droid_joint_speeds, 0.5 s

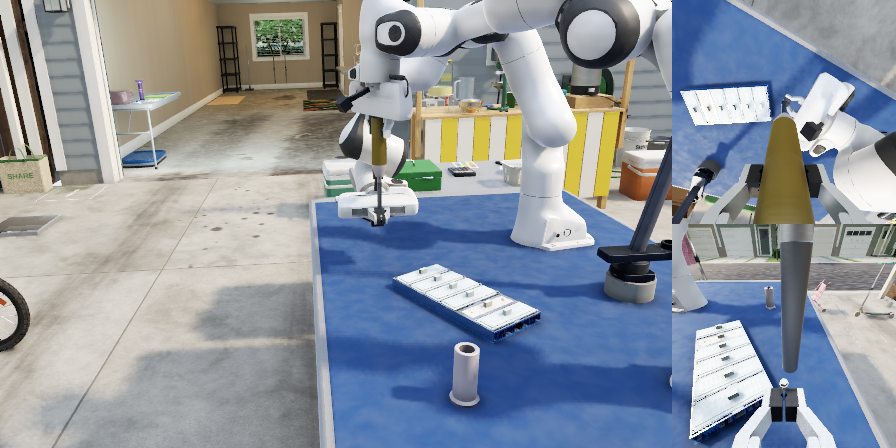R joints -11 24 13 131 82 72 -154, 540 -171 909, 0 97 -25, 100 0 0, 2. L joints 37 29 14 73 -7 78 77, 544 -155 1126, 1 -1 -100, 44 -90 1, 35. Camera 710 1048 1322, -5 -94 -33, -100 6 -3

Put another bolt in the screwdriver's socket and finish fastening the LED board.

[0.00, 0.00, 0.00, 0.00, 0.00, 0.00, 0.00, 0.94, 0.00, -0.02, 0.00, 0.09, 0.00, -0.07, 0.01, 0.69]
